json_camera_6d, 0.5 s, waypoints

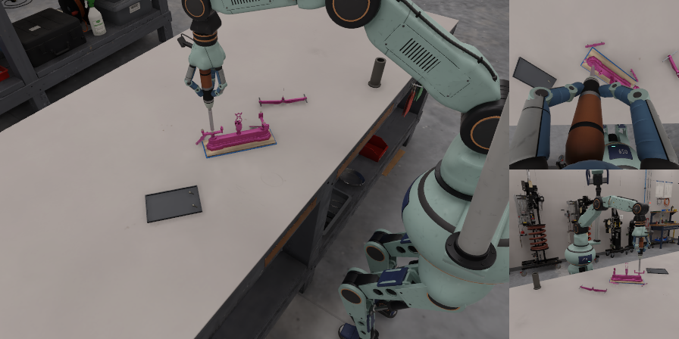R -124 -219 1059, -2 68 74, 93 -26 26, 22, tips 0 -25 144, 14 7 142, -14 7 142. Base. Camera 836, -1 -69 -73
{"arm": {"position": [-0.124, -0.219, 1.059], "rotation": [-0.371, -0.690, 0.622, 0.929, -0.261, 0.263], "gripper": 0.022, "thumb": [0.000, -0.025, 0.144], "index": [0.014, 0.007, 0.142], "middle": [-0.014, 0.007, 0.142]}, "base": [0.000, 0.000, 0.000]}

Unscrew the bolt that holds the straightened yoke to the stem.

{"arm": {"position": [-0.122, -0.218, 1.059], "rotation": [-0.050, -0.736, 0.675, 0.999, -0.027, 0.044], "gripper": 0.007, "thumb": [0.000, 0.004, 0.128], "index": [-0.005, -0.010, 0.126], "middle": [0.006, -0.010, 0.125]}, "base": [0.000, 0.000, 0.000]}
